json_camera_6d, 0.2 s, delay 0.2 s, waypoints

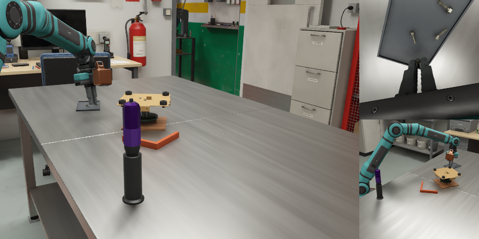R -360 -75 1473, 14 98 16, 65 -21 73, 8. Base. Camera 398, 2 -96 -29
{"arm": {"position": [-0.360, -0.075, 1.473], "rotation": [-0.745, -0.004, 0.667, 0.653, -0.207, 0.728], "gripper": 0.008}, "base": [0.000, 0.000, 0.000]}

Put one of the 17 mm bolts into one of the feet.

{"arm": {"position": [-0.362, -0.076, 1.477], "rotation": [-0.924, 0.085, 0.373, 0.340, -0.269, 0.901], "gripper": 0.000}, "base": [0.000, -0.001, 0.000]}
